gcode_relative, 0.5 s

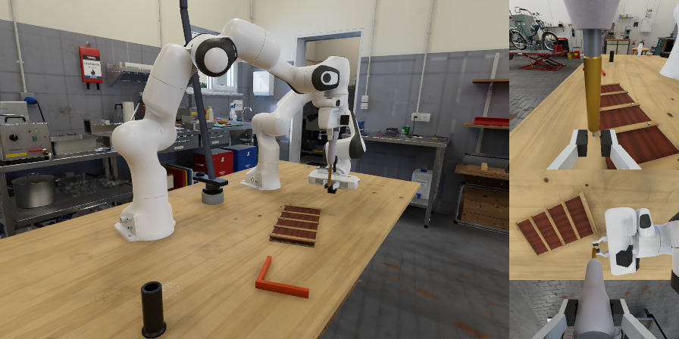R 478 166 329, 2 0 -100, 0 100 0, 34. L 476 176 125, 17 -98 -14, -99 -17 -1, 14. Camera 904 -931 464, -57 79 -23, 81 59 2

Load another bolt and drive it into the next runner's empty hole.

T1 G91 G1 X5.3 Y-26.3 Z-4.5 A0.0 B0.0 C0.0 S24.5
T2 G91 G1 X-7.1 Y33.7 Z5.4 A1.5 B3.2 C0.9 S13.9
